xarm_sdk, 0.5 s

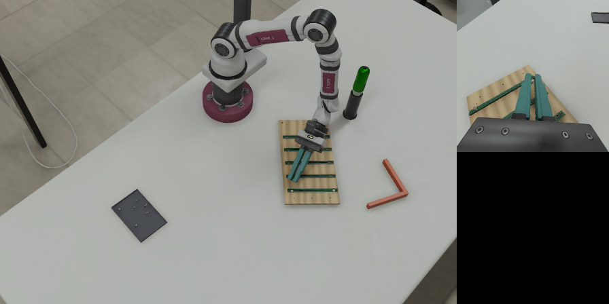R 366 -88 50, 23 -83 -51, -97 -18 -16, 6. Camera 769 -769 1345, -39 39 -83, 71 71 0
arm.set_servo_cartesian([366.5, -88.0, 49.6, -162.9, -57.8, -94.2])
arm.set_gripper_position(66)

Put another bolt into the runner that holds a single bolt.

arm.set_servo_cartesian([420.9, -3.8, 47.8, -175.7, -64.6, -53.9])
arm.set_gripper_position(1)
